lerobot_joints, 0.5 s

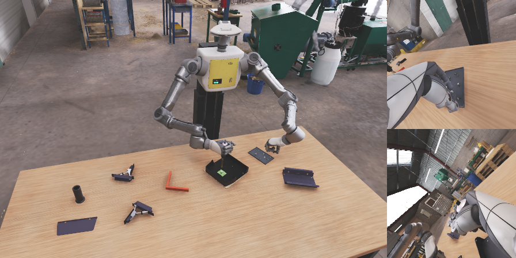R joints 21 41 -23 102 114 -22 26, 661 -127 969, 1 100 4, 100 -1 3, 0, tips 22 61 117, 21 38 77, 6 37 76, -9 33 70. L joints 54 33 -47 70 97 -98 -89, 627 175 813, -6 6 -100, 65 76 0, 2, tips 17 -37 122, 19 -65 124, 7 -46 80, -11 -44 71. Torso joints 731. Base. Camera 1674 -729 1892, -77 26 -58, 29 95 4
{"right_j1.pos": 21.1, "right_j2.pos": 40.5, "right_j3.pos": -23.1, "right_j4.pos": 101.7, "right_j5.pos": 113.7, "right_j6.pos": -22.3, "right_j7.pos": 25.6, "right_grip.pos": 0, "right_thumb_x.pos": 21.9, "right_thumb_y.pos": 61.1, "right_thumb_z.pos": 116.7, "right_index_x.pos": 21.2, "right_index_y.pos": 38.0, "right_index_z.pos": 77.0, "right_middle_x.pos": 6.2, "right_middle_y.pos": 36.9, "right_middle_z.pos": 76.2, "right_ring_x.pos": -9.3, "right_ring_y.pos": 33.2, "right_ring_z.pos": 70.2, "left_j1.pos": 54.4, "left_j2.pos": 32.8, "left_j3.pos": -47.0, "left_j4.pos": 69.5, "left_j5.pos": 96.6, "left_j6.pos": -97.7, "left_j7.pos": -88.5, "left_grip.pos": 2, "left_thumb_x.pos": 17.5, "left_thumb_y.pos": -37.0, "left_thumb_z.pos": 121.9, "left_index_x.pos": 18.6, "left_index_y.pos": -64.9, "left_index_z.pos": 123.6, "left_middle_x.pos": 7.0, "left_middle_y.pos": -46.4, "left_middle_z.pos": 79.6, "left_ring_x.pos": -10.9, "left_ring_y.pos": -43.6, "left_ring_z.pos": 71.3, "t1.pos": 730.8, "forward.pos": 0.0, "left.pos": 0.0, "turn_left.pos": 0.0}

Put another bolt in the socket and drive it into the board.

{"right_j1.pos": 21.2, "right_j2.pos": 40.9, "right_j3.pos": -23.5, "right_j4.pos": 101.9, "right_j5.pos": 113.4, "right_j6.pos": -22.0, "right_j7.pos": 26.0, "right_grip.pos": 0, "right_thumb_x.pos": 24.2, "right_thumb_y.pos": 70.8, "right_thumb_z.pos": 111.4, "right_index_x.pos": 22.3, "right_index_y.pos": 49.0, "right_index_z.pos": 59.0, "right_middle_x.pos": 6.4, "right_middle_y.pos": 47.8, "right_middle_z.pos": 62.2, "right_ring_x.pos": -11.3, "right_ring_y.pos": 46.2, "right_ring_z.pos": 57.2, "left_j1.pos": 53.3, "left_j2.pos": 30.5, "left_j3.pos": -47.9, "left_j4.pos": 64.8, "left_j5.pos": 94.5, "left_j6.pos": -95.8, "left_j7.pos": -92.0, "left_grip.pos": 2, "left_thumb_x.pos": 17.9, "left_thumb_y.pos": -36.8, "left_thumb_z.pos": 121.9, "left_index_x.pos": 18.6, "left_index_y.pos": -64.6, "left_index_z.pos": 123.4, "left_middle_x.pos": 7.0, "left_middle_y.pos": -46.5, "left_middle_z.pos": 79.9, "left_ring_x.pos": -10.9, "left_ring_y.pos": -43.7, "left_ring_z.pos": 71.1, "t1.pos": 731.0, "forward.pos": 0.0, "left.pos": 0.1, "turn_left.pos": 0.0}
